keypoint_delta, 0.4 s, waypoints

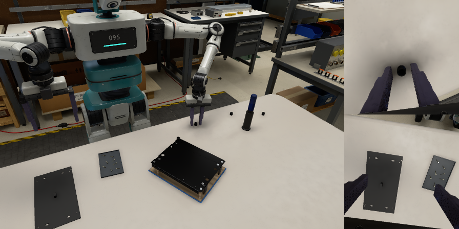R -413 521 696, -1 100 0, 89 0 45, 128. L 148 765 1042, 0 100 -1, -99 0 -11, 36. Base. Camera 782, 1 57 82, 100 -2 0

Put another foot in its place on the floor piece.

R500500500500499500500499500 L500500500536500504464500496
